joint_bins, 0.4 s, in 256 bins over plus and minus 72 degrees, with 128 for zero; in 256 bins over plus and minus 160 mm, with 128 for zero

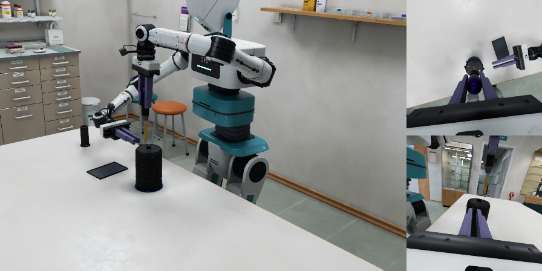R joints 43 40 -65 69 -29 73 -108, 441 -60 158, -18 98 -8, 98 18 0, 13. L joints 114 20 -95 89 -68 93 -111, 454 57 348, 2 -1 -100, 0 -100 1, 35. Torso joints 399. Base. Camera 1179 1447 805, -55 -76 -35, -82 57 4

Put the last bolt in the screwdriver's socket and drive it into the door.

128 128 128 128 128 128 128 25 127 135 128 131 127 129 124 1 128 128 128 128
